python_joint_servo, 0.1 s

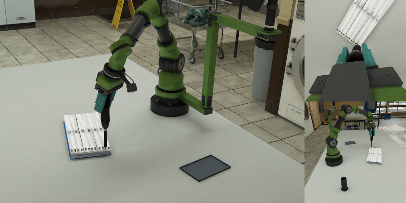R joints -32 29 8 81 -49 88 80, 416 226 947, 17 -28 -95, -86 -50 0, 37. Camera 950 1445 1538, -47 -79 -40, -87 50 3
arm.servo_j([-0.552, 0.510, 0.139, 1.413, -0.863, 1.537, 1.395])
arm.gripper.move(0.037)

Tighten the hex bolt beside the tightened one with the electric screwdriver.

arm.servo_j([-0.549, 0.512, 0.140, 1.426, -0.856, 1.523, 1.403])
arm.gripper.move(0.000)
